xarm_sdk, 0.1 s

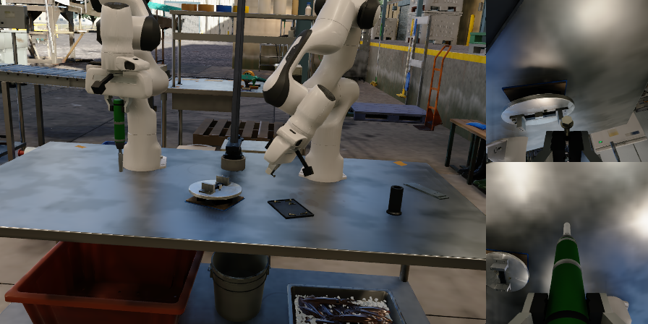R 542 -293 1078, 0 -1 -100, -26 -96 1, 30. L 502 154 906, 1 -52 -85, 93 -31 20, 3. Camera 1883 149 1309, -96 -6 -27, -7 100 4
right.set_servo_cartesian([541.6, -292.9, 1078.3, 179.7, 0.1, -15.2])
right.set_gripper_position(317)
left.set_servo_cartesian([501.6, 154.0, 906.4, 166.7, 28.6, 65.3])
left.set_gripper_position(28)

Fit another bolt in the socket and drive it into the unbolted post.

right.set_servo_cartesian([541.7, -292.8, 1079.3, 179.6, 0.1, -15.2])
right.set_gripper_position(2)
left.set_servo_cartesian([497.6, 150.9, 908.9, 176.8, 35.8, 85.7])
left.set_gripper_position(0)
